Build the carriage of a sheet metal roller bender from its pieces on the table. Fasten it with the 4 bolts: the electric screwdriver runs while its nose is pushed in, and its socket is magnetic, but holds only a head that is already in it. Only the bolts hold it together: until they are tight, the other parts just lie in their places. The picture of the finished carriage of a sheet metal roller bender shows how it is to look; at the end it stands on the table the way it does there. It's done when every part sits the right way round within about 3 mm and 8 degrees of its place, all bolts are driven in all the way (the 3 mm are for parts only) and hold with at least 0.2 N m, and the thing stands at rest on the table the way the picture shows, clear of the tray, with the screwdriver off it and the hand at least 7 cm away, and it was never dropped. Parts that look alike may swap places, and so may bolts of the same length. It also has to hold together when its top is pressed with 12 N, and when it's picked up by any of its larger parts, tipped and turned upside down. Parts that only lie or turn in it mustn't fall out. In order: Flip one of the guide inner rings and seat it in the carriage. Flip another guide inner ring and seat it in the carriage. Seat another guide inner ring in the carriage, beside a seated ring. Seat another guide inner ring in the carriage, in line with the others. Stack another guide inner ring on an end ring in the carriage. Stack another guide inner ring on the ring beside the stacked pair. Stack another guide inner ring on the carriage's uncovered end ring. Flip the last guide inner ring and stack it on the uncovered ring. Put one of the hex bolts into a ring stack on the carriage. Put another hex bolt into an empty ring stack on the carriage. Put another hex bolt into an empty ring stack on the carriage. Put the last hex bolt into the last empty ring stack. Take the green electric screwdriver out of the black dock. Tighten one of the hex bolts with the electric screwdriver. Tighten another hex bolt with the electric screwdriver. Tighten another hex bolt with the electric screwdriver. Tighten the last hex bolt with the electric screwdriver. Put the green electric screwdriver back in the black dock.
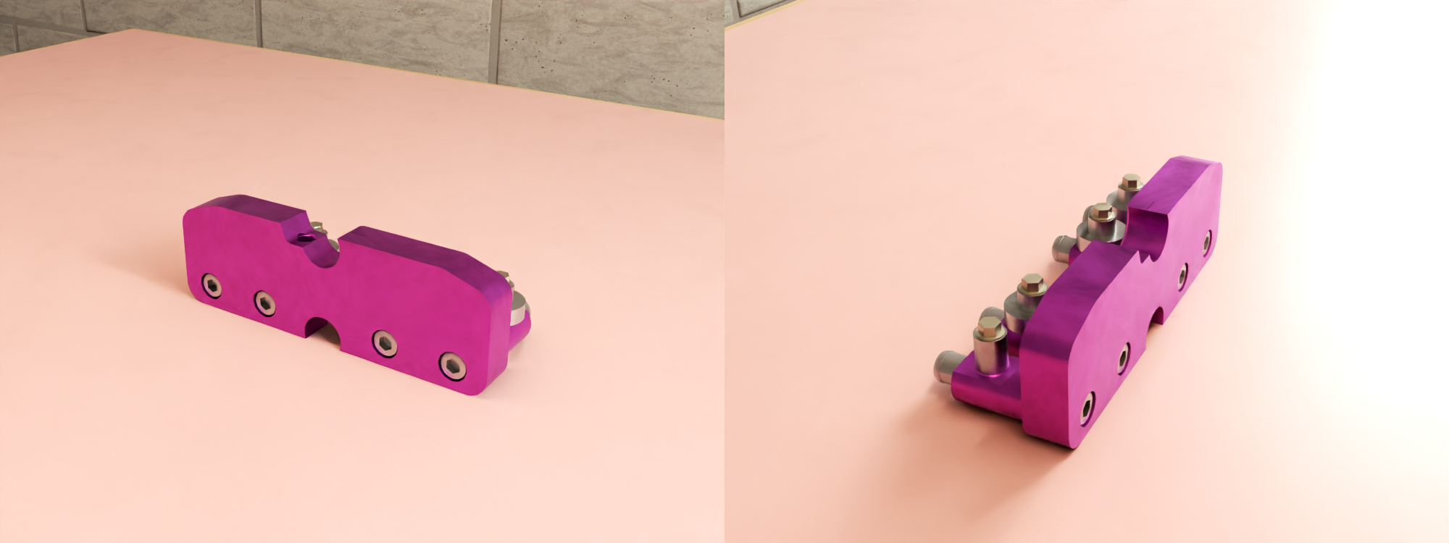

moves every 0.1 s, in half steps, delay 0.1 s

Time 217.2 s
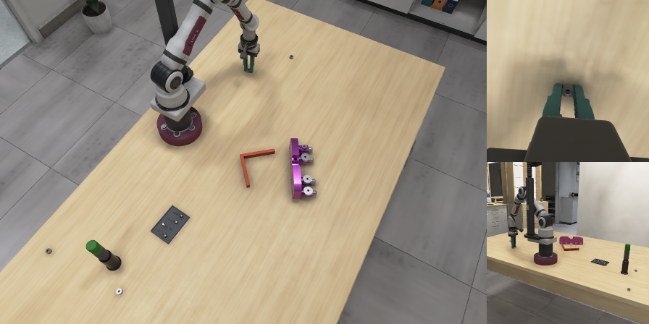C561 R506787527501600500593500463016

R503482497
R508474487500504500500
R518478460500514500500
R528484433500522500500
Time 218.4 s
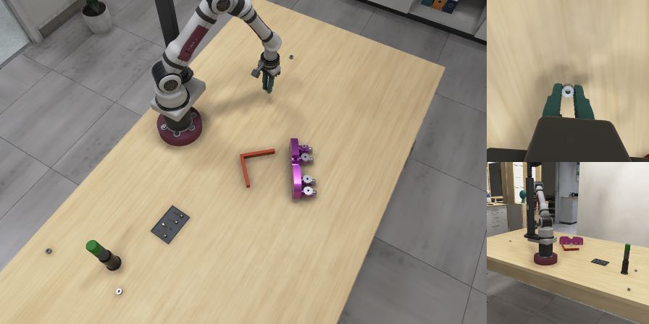C561 R525775487500600502566501425016

R541484410497532499500
R545484409497532499500
R544484407497530499500
R544484407497530499500
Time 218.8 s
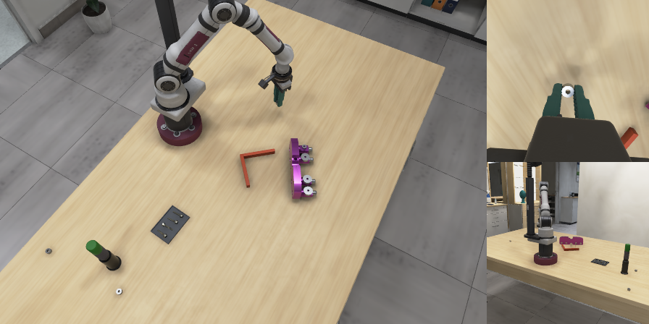C561 R534771467500600501546501411016

R547482408497532499500
R545482410498532501500
R545484409498532501500
R544486407497532499500
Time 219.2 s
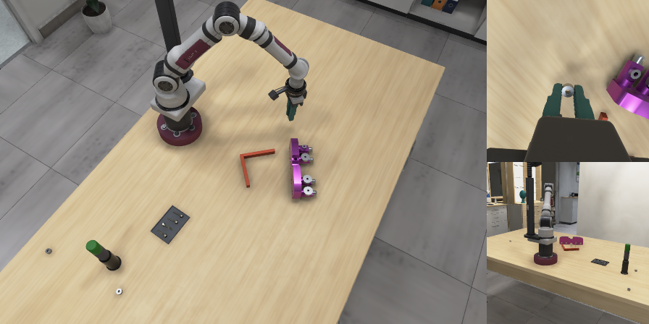C561 R544767448500600502525501403016

R544486405497532499500
R539494411497528499500
R531518430497522499500
R524538452497516499500
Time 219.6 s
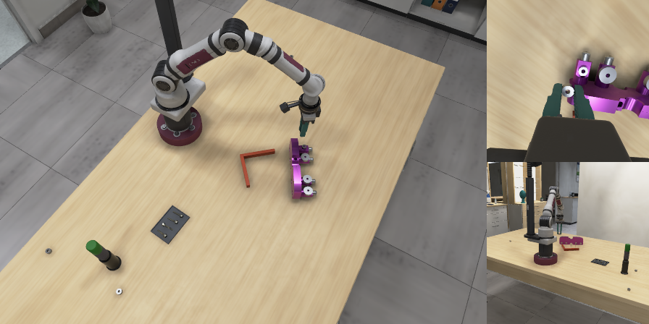C561 R553766428500600501503501400016

R513544476
R506536494
R502518499
hold
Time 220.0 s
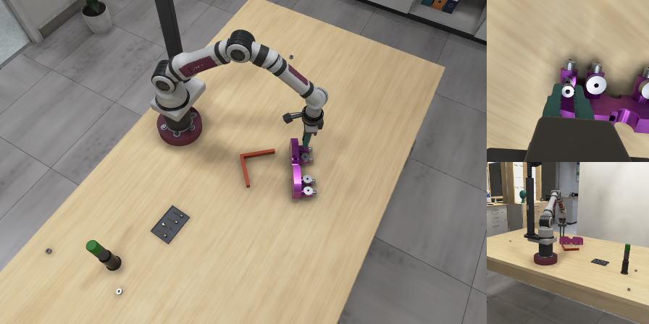C561 R555774424501600500498500400016

hold
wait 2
R500502500500502500500
hold
R500500500
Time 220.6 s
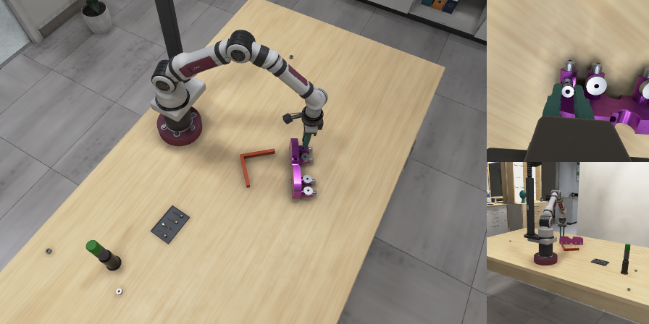C561 R555774424501600500497500400016

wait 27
R500502500
R502510499
R501516497
R501514497
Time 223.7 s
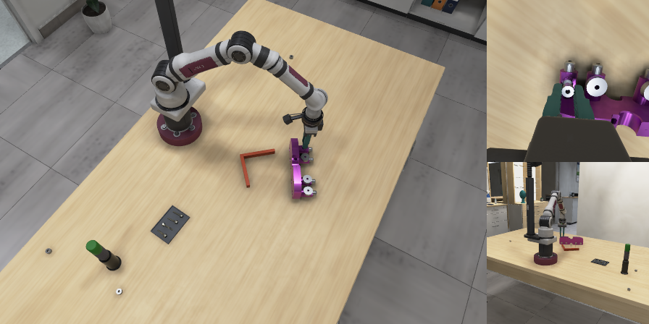C561 R555775424501600500497500400016

R500508500
R500506500
R500506500
R500506500
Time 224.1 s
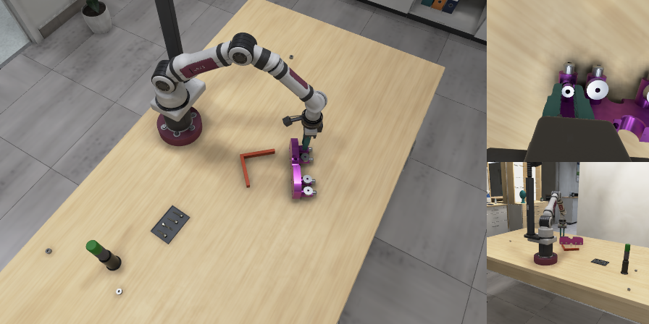C561 R555777423501600500497500400016

R500506500
hold
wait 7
R500502500500500500515
R500502500500500500506
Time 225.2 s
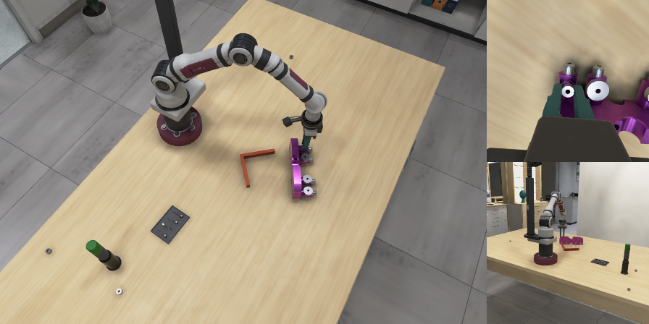C561 R555778423501600500497500400016

hold
hold
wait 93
R500492500
R501480502
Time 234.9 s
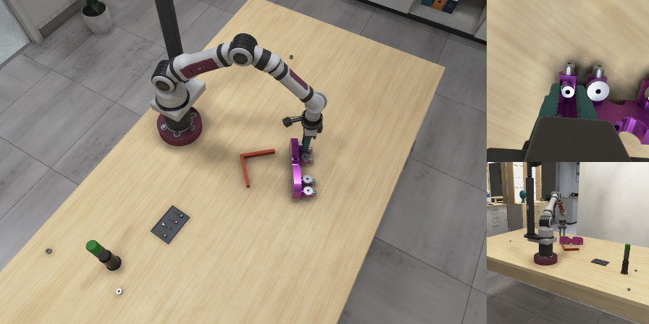C561 R555778424501600500497500400022

R501472502
R500468500
R501472523500494500500
R502480554500488500505
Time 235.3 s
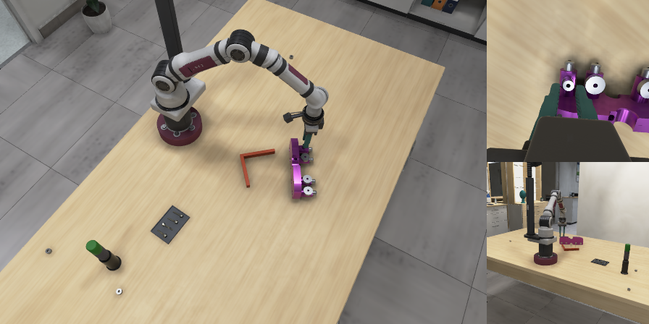C561 R556772424501600500498500400022

R500492580501484497500
R499500597503480497500
R500502604503478497500
R496504605503478497500
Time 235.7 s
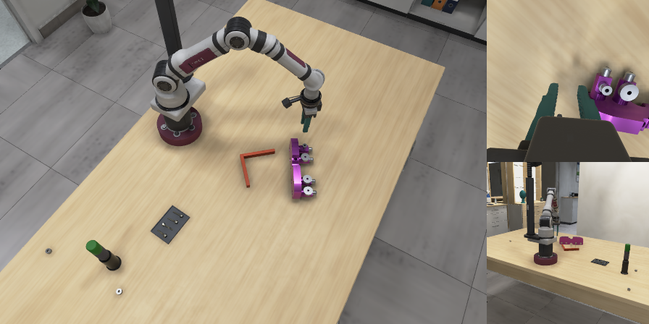C561 R556770443503600501511500401027

R498506604503478497500
R500506606503478497500
R501504608503480497503
R500504606503480497500
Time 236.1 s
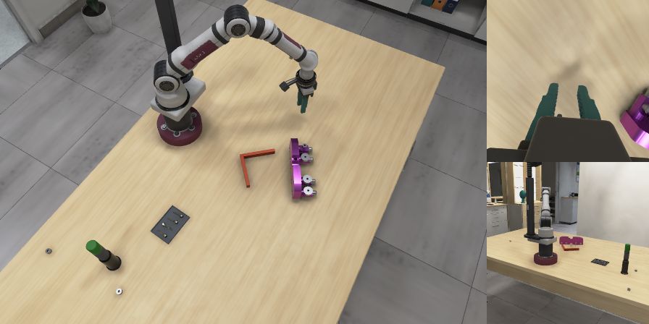C561 R555771466505600502527501404027

R498506606503478497500
R496508607503478497500
R498508606503478497500
R502508605504478499500
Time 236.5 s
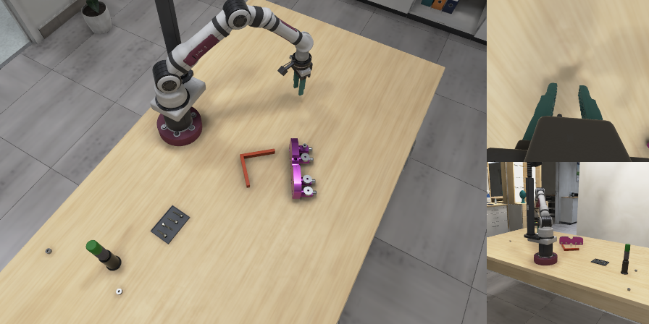C561 R554773489507600503542500409030

R505508606503478497500
R502508605505478496500
R500508606505478496500
R500508604503478497500
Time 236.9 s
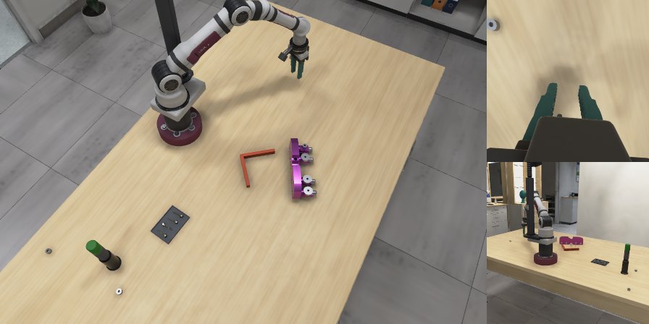C561 R554774512508600506557501418030

R500508604503478497500
R500508606505478496504
R501508601505480496500
R501510590503482497500
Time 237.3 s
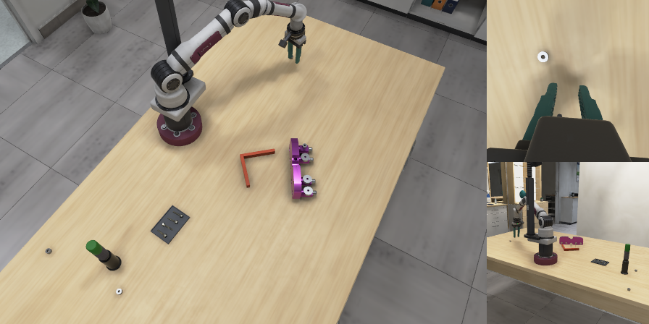C561 R554776534509599508569500428030

R501518565503488497500
R502528537503494497497
R503524516
R502510506502498499500
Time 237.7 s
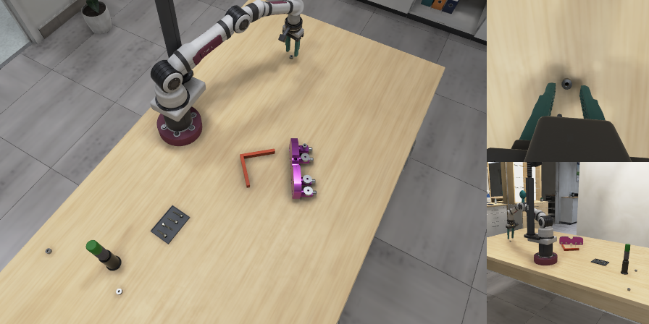C561 R554780546509599510575499433031

R501502502
hold
hold
hold
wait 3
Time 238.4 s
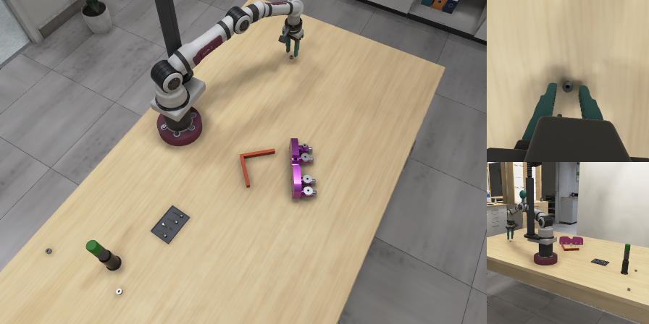C561 R554781546509599510575500434031

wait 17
R500506500
R500516500
R502520499
R502518499
R500516500
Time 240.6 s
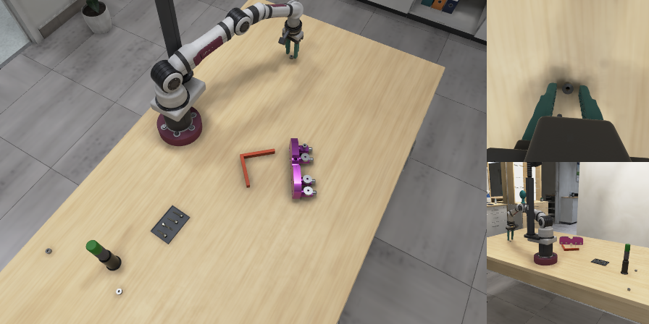C561 R554783546509599510575500434031

R497514499
hold
R500502500
hold
